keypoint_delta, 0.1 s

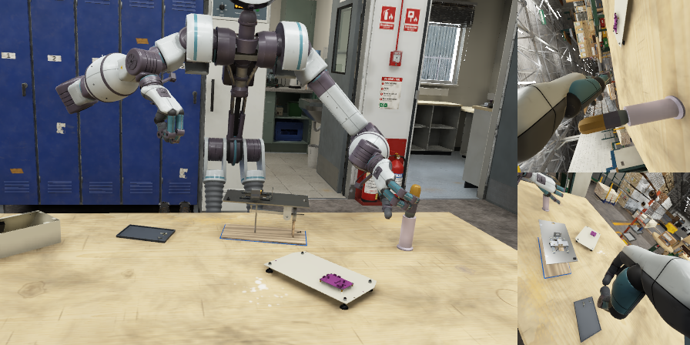R -249 258 1343, 0 100 0, 65 0 -76, 0, tips 24 46 133, 27 71 136, 9 54 92. L 486 381 1287, 80 41 -44, 43 12 90, 0, tips 83 -118 98, 33 -101 130, 6 -105 138. Base. Camera 532, 2 24 97, 100 -6 0

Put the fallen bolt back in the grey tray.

R500500500t500500500i500500500m500500500 L489496499501499501501499501t500500500i500499499m500500500 B500500500
